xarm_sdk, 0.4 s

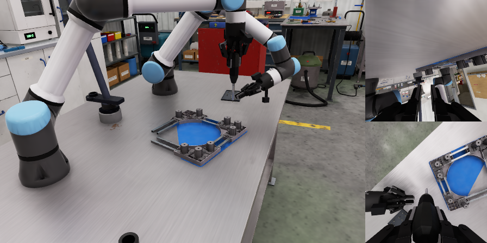R 518 183 1018, 0 2 -100, -65 -76 -1, 34. L 532 282 841, -70 -60 -38, 58 -79 19, 18. Camera 791 -895 1283, -39 81 -43, 91 41 -4
right.set_servo_cartesian([518.3, 183.4, 1018.3, -179.2, 0.6, -40.4])
right.set_gripper_position(342)
left.set_servo_cartesian([532.0, 281.6, 841.0, 153.2, 65.1, 11.4])
left.set_gripper_position(180)

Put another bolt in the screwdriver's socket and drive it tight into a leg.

right.set_servo_cartesian([556.8, 114.6, 998.9, -179.5, 0.6, -23.5])
right.set_gripper_position(245)
left.set_servo_cartesian([519.4, 313.6, 836.7, 141.4, 41.2, -9.3])
left.set_gripper_position(127)
